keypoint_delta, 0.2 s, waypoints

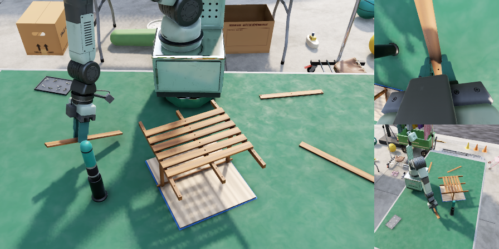R -348 822 824, -16 92 -35, -64 17 75, 23. Camera 910, 0 68 73, 100 0 0

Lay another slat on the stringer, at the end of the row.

R513490515473485488501479451
